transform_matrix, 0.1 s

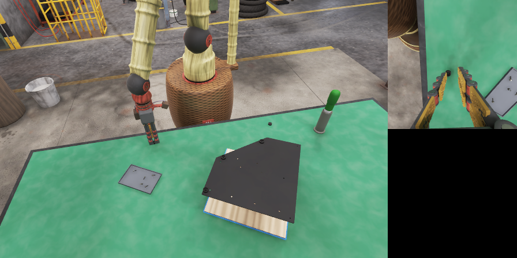R 333 -281 50, 0 0 -100, 100 4 0, 28. Base. Camera 1067 -198 776, -71 10 -70, 20 98 -6
matrix: -0.044 0.999 0.002 0.333 0.999 0.044 0.004 -0.281 0.004 0.002 -1.000 0.050; gripper: 0.028
base: 0.000 0.000 0.000

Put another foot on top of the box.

matrix: -0.054 0.999 -0.002 0.322 0.998 0.054 -0.009 -0.286 -0.009 -0.003 -1.000 0.039
